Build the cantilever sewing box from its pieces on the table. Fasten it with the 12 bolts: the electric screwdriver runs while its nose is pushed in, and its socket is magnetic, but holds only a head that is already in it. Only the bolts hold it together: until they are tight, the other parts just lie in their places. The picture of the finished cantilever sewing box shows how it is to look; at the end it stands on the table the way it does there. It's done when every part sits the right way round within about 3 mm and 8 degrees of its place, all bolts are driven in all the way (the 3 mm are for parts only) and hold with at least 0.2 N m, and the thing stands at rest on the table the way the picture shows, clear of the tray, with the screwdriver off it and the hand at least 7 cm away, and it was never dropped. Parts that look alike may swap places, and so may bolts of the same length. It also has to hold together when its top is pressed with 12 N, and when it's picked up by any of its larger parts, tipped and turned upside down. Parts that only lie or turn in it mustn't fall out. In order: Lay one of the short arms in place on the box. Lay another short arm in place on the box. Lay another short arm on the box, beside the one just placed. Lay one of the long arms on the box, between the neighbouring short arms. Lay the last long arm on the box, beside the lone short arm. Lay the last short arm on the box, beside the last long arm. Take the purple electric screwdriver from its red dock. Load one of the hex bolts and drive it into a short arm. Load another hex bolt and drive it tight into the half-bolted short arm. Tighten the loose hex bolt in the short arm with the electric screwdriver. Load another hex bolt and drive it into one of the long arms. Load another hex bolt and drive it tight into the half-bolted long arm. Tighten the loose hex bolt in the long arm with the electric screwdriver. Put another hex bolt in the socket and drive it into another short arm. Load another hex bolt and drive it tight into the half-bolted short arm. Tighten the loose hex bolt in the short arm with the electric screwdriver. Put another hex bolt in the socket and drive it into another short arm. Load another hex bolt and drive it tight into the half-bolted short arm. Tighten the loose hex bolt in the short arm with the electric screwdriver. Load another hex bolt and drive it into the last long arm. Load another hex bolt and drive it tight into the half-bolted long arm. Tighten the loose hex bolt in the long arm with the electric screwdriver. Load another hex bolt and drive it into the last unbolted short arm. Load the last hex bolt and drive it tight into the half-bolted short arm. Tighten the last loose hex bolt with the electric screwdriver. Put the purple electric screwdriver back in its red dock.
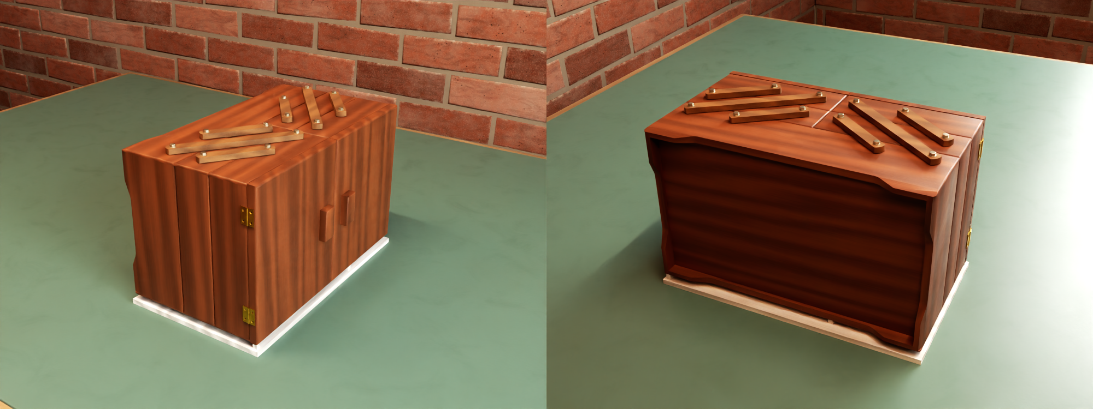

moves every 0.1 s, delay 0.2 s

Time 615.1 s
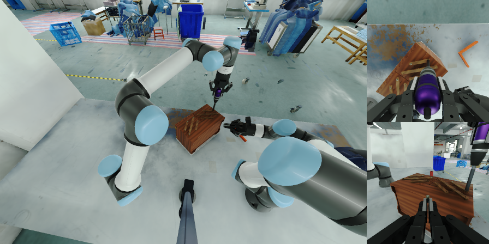C553 R566655363406516532532500595003 L554626402500600499599500485036

L500498500
hold
hold
hold
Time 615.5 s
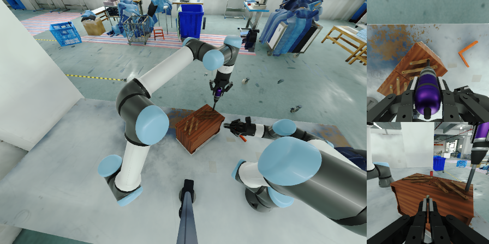C553 R566655363406516532532500595003 L554625402499600499599501485036

hold
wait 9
L499498500
L499496500
L499494500
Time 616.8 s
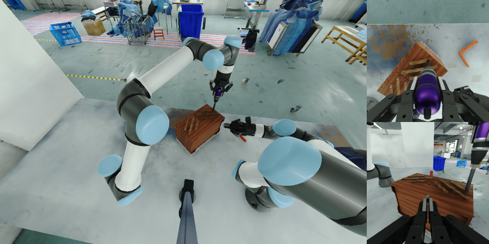C553 R566655363406516532532500595003 L554625402499600499599501485036

L500494500
hold
hold
hold
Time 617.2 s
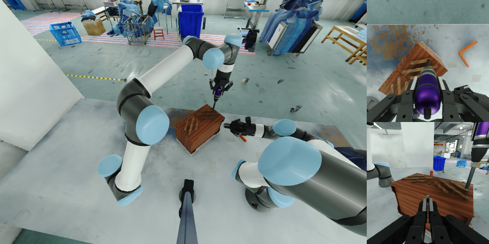C553 R566655363406516532532500595003 L554624402499600499599501485036

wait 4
L500494500
L500488500
L500484501
L501483502
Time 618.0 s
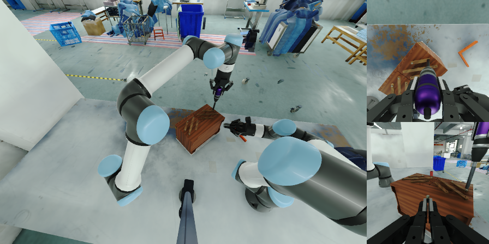C553 R566655363406516532532500595003 L554623402499600499599501485036

L501484503
L501486503
L501492502
hold
